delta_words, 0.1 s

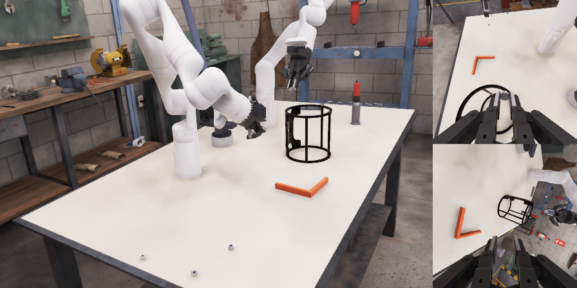R 108 336 1091, 46 53 71, 8 -82 56, 26. L 274 290 1433, -36 77 -53, -78 5 62, 15. Camera 588, -3 34 94, 100 8 0

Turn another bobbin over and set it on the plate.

R left 16 down 23 near 35 tipnear 13 ccw 9 tipright 5 L right 8 down 11 away 20 tipaway 6 cw 9 tipright 11 close 7
